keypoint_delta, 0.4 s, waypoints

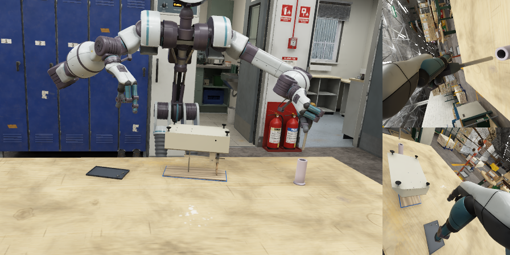R -244 258 1339, 0 100 0, 63 0 -77, 74, tips 22 -5 154, 25 124 155, 7 56 106. L 545 258 1295, 83 40 -40, 42 5 91, 0, tips 84 -118 98, 31 -46 88, 8 -47 77. Base. Camera 532, 2 24 97, 100 -6 0

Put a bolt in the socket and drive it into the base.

R500500500493500509507500492t500491497i497506498m501498487 L500499500499501501499501501t500501501i500500495m500497496 B500500500
